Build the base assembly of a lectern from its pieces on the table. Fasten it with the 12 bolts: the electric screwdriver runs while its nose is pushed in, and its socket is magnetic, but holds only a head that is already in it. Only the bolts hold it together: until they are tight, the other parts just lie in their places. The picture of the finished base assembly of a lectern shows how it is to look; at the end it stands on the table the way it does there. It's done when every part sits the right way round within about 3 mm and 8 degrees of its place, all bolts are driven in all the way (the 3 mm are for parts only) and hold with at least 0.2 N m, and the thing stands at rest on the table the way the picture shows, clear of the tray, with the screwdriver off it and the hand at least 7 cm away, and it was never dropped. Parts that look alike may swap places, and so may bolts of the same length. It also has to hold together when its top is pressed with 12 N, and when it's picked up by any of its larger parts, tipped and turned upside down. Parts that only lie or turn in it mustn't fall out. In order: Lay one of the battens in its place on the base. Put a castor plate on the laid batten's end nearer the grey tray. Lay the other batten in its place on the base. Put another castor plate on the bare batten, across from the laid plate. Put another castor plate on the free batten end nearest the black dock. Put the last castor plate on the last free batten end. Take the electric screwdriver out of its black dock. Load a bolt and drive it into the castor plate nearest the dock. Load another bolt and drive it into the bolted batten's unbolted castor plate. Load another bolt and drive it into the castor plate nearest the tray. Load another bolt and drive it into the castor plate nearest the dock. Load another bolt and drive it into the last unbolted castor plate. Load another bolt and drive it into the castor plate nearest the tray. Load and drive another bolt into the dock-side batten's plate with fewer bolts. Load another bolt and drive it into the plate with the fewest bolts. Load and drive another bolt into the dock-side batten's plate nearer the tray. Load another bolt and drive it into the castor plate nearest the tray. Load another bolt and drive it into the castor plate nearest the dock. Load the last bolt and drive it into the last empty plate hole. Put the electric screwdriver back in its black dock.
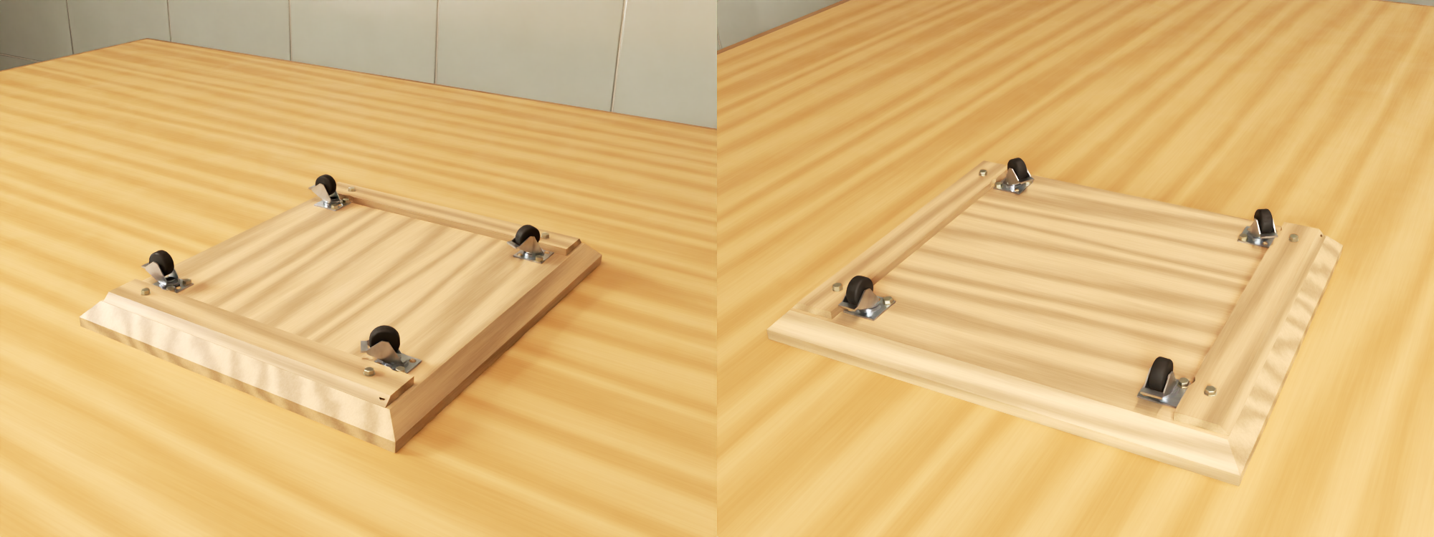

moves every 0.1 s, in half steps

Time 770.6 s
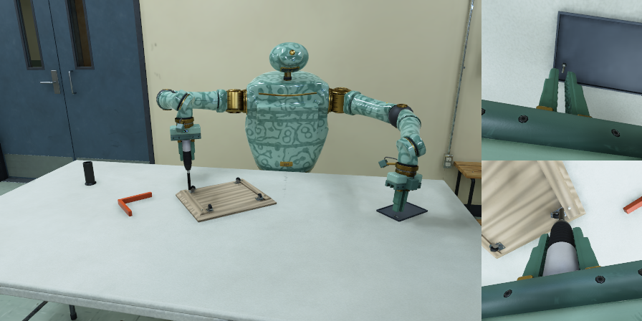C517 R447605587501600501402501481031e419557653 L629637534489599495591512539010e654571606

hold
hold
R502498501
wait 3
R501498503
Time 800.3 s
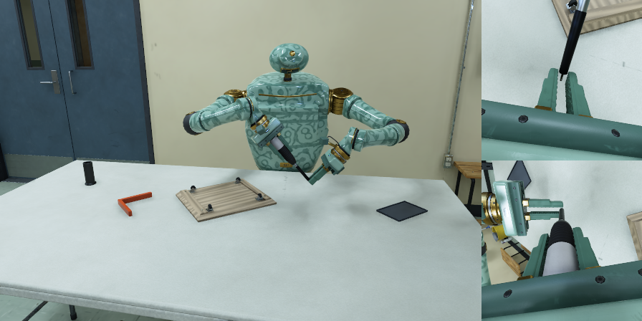C517 R539596566564576495425562480031e452575614 L560621563431572505508500600012e652586608

R488486504 L516486502499500497500
R482482515500500504500 L528480500500500494500
R471480528501500509500 L544474497499500487500
R459480542501500515500 L563470498498500478500
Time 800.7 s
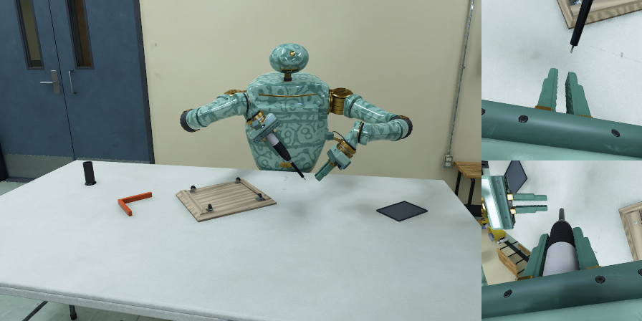C517 R535593568562578495423560480031e449573616 L566617563435576505507500600012e655583608

R446482559502500522500 L581468500497500467500
R438486575502500529500 L598468500497500456500
R432490586503500533500 L610470498495500449527
R427494593504500536500 L614470502495500445500
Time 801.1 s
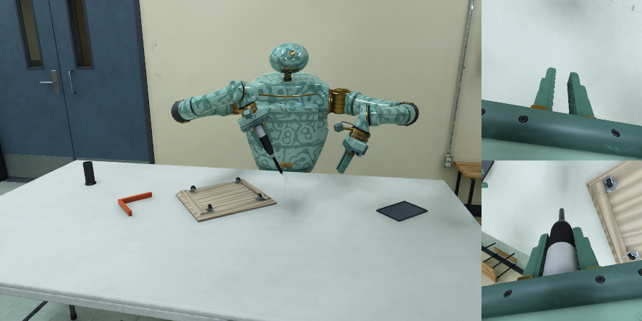C517 R520590585542590495411541481031e439565622 L589610563464593502507501600033e660569610

R427498594504500536500 L610472502495500445500
R426504596506500536500 L595474503495500451500
R429508593506500536500 L574478502497500461500
R434512586505500534500 L553484500500500472500
